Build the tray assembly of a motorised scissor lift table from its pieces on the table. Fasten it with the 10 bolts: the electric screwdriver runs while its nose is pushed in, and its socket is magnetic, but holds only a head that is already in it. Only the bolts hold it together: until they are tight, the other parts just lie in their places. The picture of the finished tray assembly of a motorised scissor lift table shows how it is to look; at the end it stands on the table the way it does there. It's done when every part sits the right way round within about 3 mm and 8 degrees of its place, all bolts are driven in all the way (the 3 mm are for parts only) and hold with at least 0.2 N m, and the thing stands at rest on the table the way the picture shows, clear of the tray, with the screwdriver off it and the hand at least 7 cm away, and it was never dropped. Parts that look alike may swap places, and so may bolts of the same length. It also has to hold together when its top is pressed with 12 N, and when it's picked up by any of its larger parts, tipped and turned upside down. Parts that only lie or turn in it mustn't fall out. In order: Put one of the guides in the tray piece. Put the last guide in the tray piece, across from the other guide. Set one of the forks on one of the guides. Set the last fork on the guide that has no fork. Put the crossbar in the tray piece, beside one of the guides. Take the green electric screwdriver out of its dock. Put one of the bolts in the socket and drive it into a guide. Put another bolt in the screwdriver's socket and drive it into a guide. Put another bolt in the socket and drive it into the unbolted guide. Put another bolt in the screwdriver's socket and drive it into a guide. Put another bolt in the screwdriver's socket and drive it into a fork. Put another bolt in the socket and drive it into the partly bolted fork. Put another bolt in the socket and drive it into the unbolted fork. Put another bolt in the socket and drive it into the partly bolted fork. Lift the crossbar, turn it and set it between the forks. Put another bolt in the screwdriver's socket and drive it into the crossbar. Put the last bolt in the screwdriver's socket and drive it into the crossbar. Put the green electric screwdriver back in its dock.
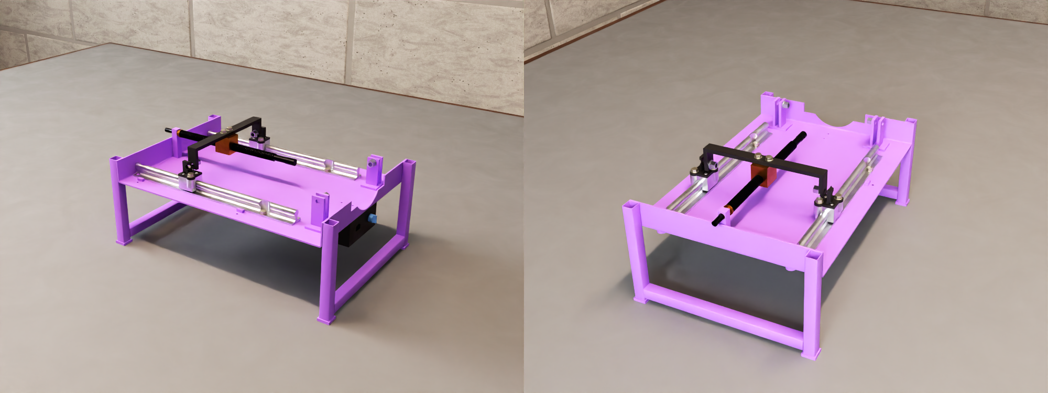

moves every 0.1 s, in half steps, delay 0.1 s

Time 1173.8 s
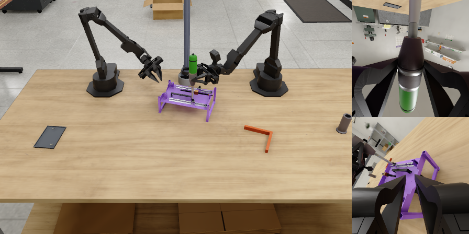C539 R475706574550541423426566487015 L517684542416495446555495416036

L496484498
L496484498496500504500
L496486498
L496482500498500504500
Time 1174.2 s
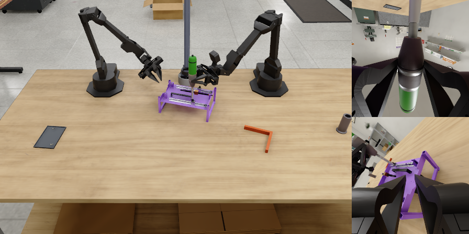C539 R475706574550541423426566487015 L516685542416496446555495416036

L498480500
L498478500
hold
hold
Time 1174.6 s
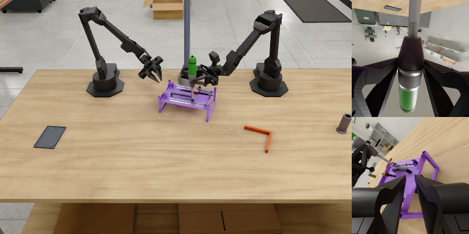C539 R475706574550541423426566487015 L516686542416496446554495416036

hold
hold
hold
hold
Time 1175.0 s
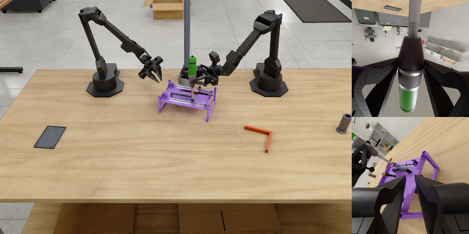C539 R475706574550541423426566487015 L516686542416496446554495416036

hold
hold
hold
hold
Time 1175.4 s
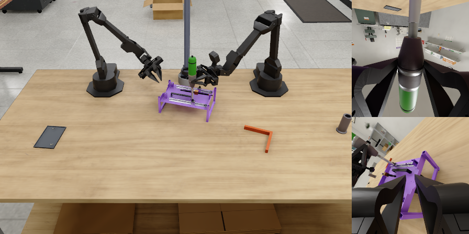C539 R475706574550541423426566487015 L516686542416496446554495416036

hold
hold
hold
hold
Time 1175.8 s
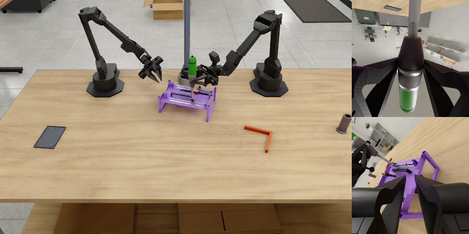C539 R475706574550541423426566487015 L516686542416496446554495416036

hold
hold
hold
hold
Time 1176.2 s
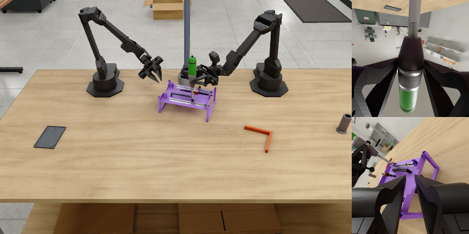C539 R475706574550541423426566487015 L516686542416496446554495416036

hold
hold
hold
hold
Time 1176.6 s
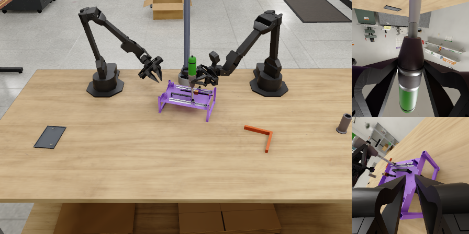C539 R475706574550541423426566487015 L516686542416496446554495416036

hold
hold
hold
hold
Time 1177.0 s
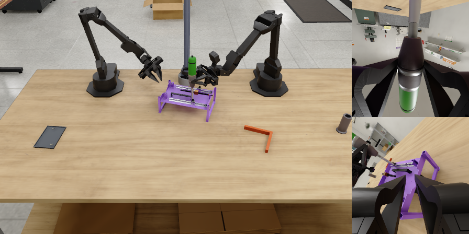C539 R475706574550541423426566487015 L516686542416496446554495416036

hold
hold
hold
hold
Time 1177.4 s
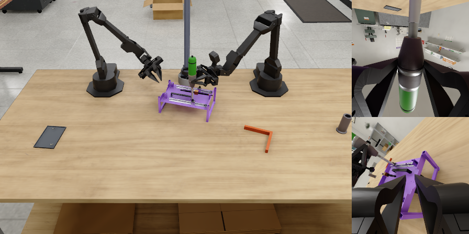C539 R475706574550541423426566487015 L516686542416496446554495416036

hold
hold
hold
hold
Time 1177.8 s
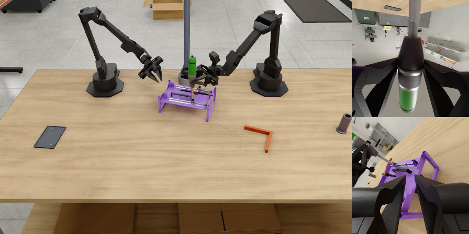C539 R475706574550541423426566487015 L516686542416496446554495416036

hold
hold
hold
hold
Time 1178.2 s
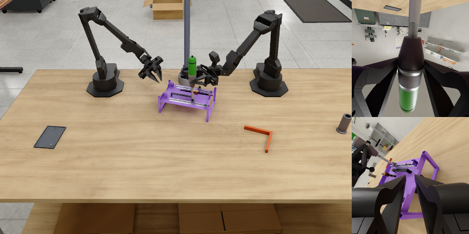C539 R475706574550541423426566487015 L516686542416496446554495416036

hold
hold
hold
hold
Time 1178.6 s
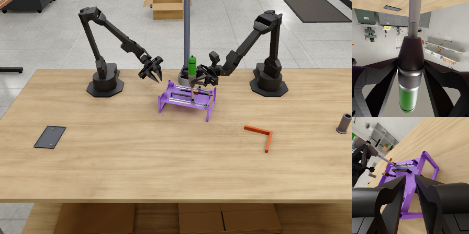C539 R475706574550541423426566487015 L516686542416496446555495416036

hold
hold
hold
hold
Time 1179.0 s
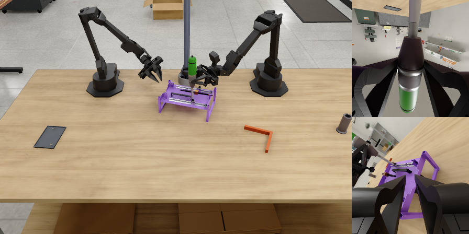C539 R475706574550541423426566487015 L516686542416496446555495416036

hold
hold
hold
hold
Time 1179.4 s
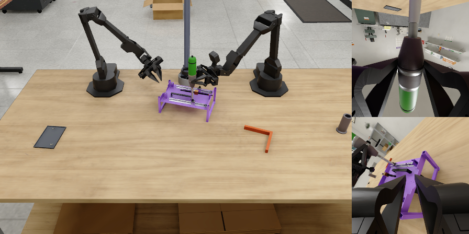C539 R475706574550541423426566487015 L516686542416496446555495416036

hold
hold
hold
hold
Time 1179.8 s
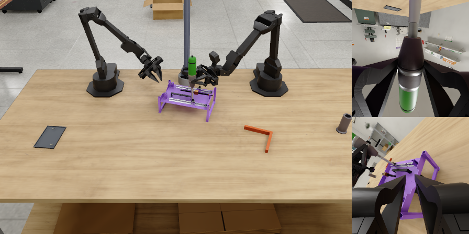C539 R475706574550541423426566487015 L516686542416496446555495416036

hold
hold
hold
hold
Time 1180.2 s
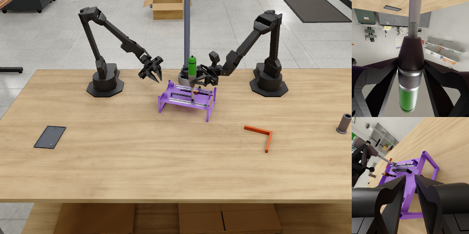C539 R475706574550541423426566487015 L516686542416496446555495416036

hold
hold
hold
hold
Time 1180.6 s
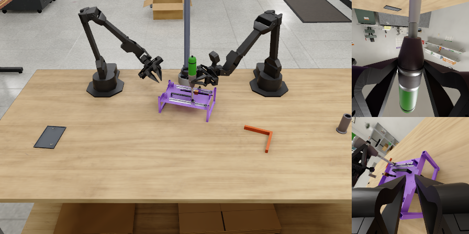C539 R475706574550541423426566487015 L516686542416496446555495416036

hold
hold
hold
hold
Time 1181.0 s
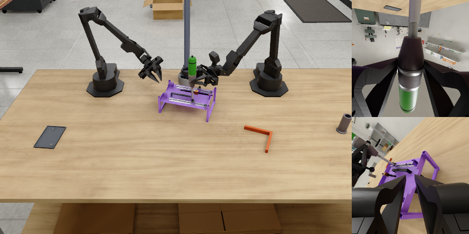C539 R475706574550541423426566487015 L516686542416496446555495416036

hold
hold
hold
hold
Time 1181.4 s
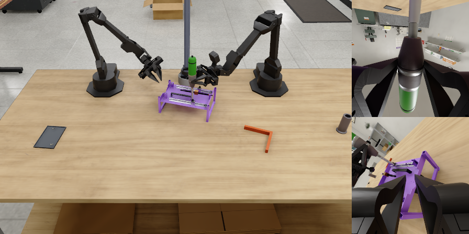C539 R475706574550541423426566487015 L516686542416496446555495416036

hold
hold
hold
hold
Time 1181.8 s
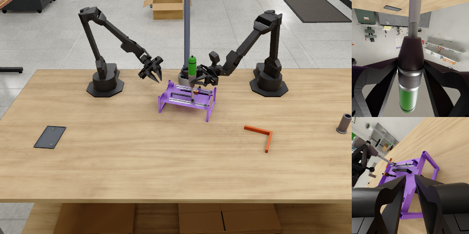C539 R475706574550541423426566487015 L516686542416496446555495416036

hold
hold
hold
hold
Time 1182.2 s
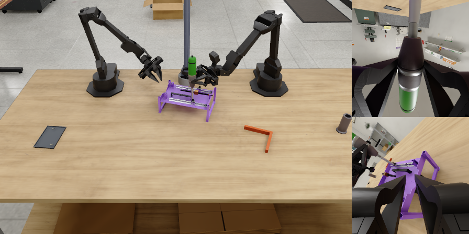C539 R475706574550541423426566487015 L516686542416496446555495416036

hold
hold
hold
hold
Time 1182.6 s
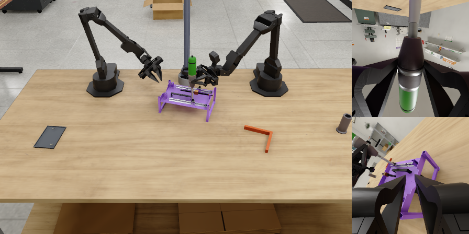C539 R475706574550541423426566487015 L516686542416496446555495416036

hold
hold
hold
hold
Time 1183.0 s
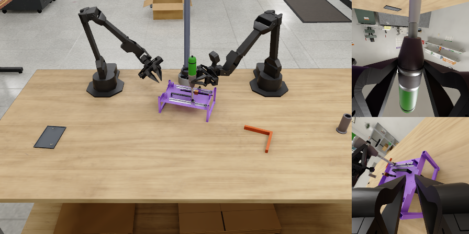C539 R475706574550541423426566487015 L516686542416496446555495416036

hold
hold
hold
hold
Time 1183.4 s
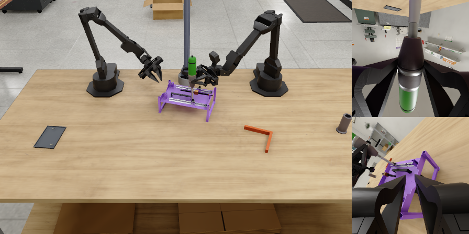C539 R475706574550541423426566487015 L516686542416496446555495416036

hold
hold
hold
L498482500
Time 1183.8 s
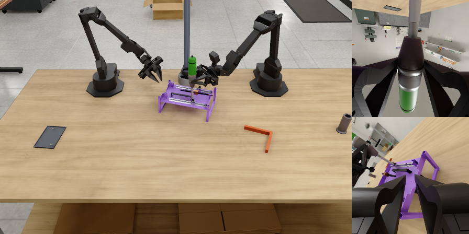C539 R475706574550541423426566487015 L516686542416496446555495416036

L500492500498500502500
L500500500
L500504500500500500500
L500508500
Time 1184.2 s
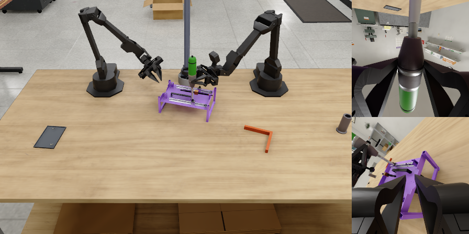C539 R475706574550541423426566487015 L516686542416496446555495416036

L500506502500500498500
L500508502
L500508502
L500510500
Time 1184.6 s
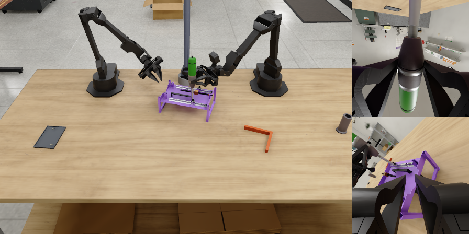C539 R475706574550541423426566487015 L516687542416496446554495416036

hold
L500510500502500498500
L500510500
L500512500
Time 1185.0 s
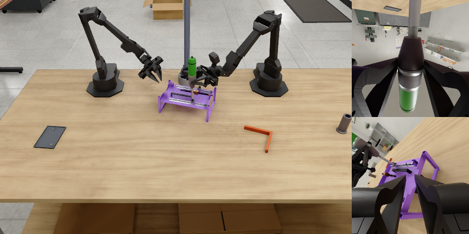C539 R475706574550541423426566487015 L516687542416496446554494416036

L500514500
L500514500502500496500
hold
hold
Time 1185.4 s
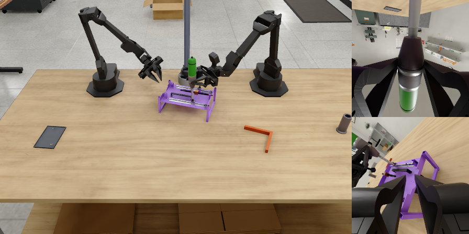C539 R475706574550541423426566487015 L516687542416496446554494416036

hold
L500514500
hold
hold
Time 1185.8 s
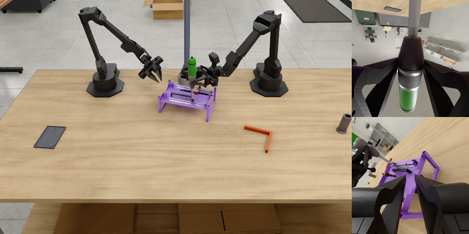C539 R475706574550541423426566487015 L516688542416496446554494416036

L502514500
hold
hold
hold
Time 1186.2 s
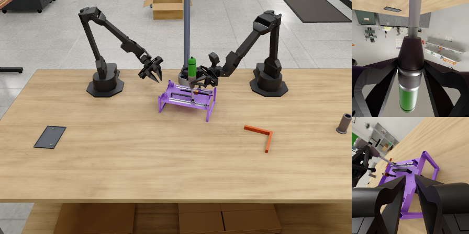C539 R475706574550541423426566487015 L516688542416496446554494416036

L502516500
hold
hold
hold
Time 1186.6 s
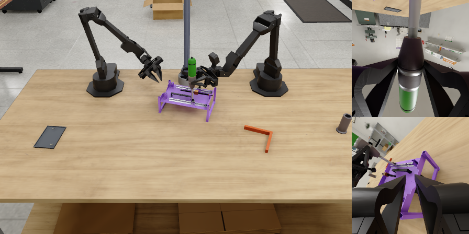C539 R475706574550541423426566487015 L516688542416496446554494416036

hold
hold
hold
L500514502
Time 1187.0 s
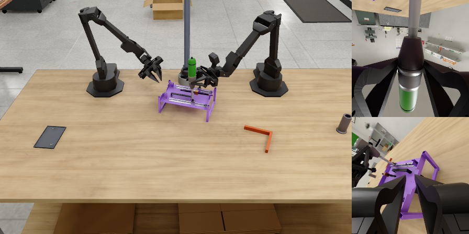C539 R475706574550541423426566487015 L516688542416497446554494416036

L502516502
hold
hold
hold
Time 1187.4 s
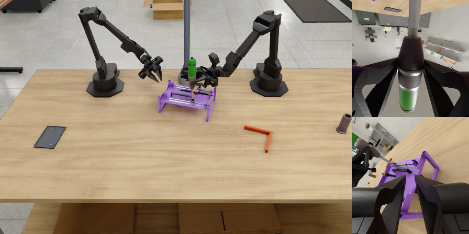C539 R475706574550541423426566487015 L516688542416496446554494416036

hold
hold
hold
hold
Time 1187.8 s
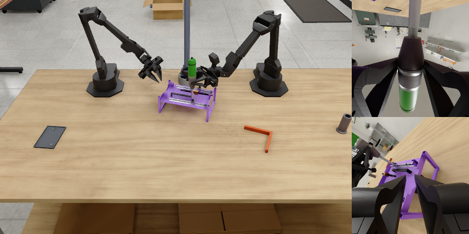C539 R475706574550541423426566487015 L516688542416496446555494416036

hold
hold
hold
hold
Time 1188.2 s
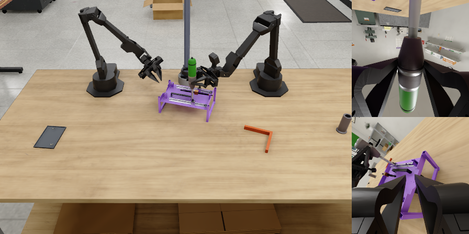C539 R475706574550541423426566487015 L516688542416496446555494416036

hold
hold
hold
hold
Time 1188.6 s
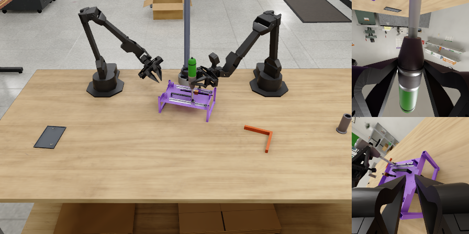C539 R475706574550541423426566487015 L516688542416496446555494416036

hold
hold
hold
hold
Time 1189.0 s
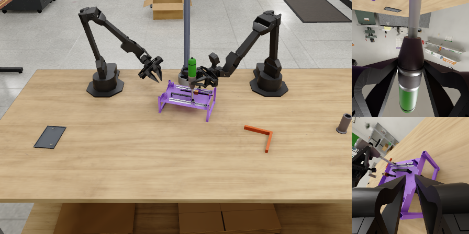C539 R475706574550541423426566487015 L516688542416496446555494416036

hold
hold
hold
hold
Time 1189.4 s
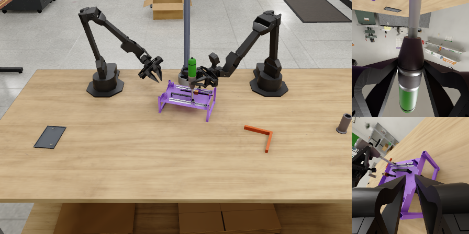C539 R475706574550541423426566487015 L516688542416496446555494416036

hold
hold
hold
hold
